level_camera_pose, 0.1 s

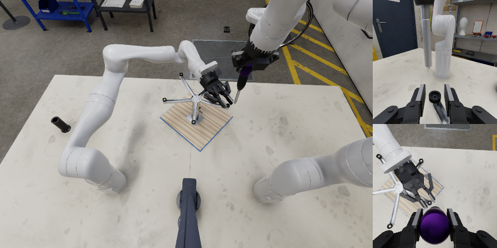R 196 393 447, 1 93 36, 100 -1 -1, 36. L 169 596 465, 56 18 -81, -82 0 -57, 28. Camera 1570, 0 86 51, 100 0 0
R549598362501593536600499499036 L542649366556518419418500443028

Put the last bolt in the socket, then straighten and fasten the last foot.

R549598362501593536600499499027 L542647367556517419418500443028
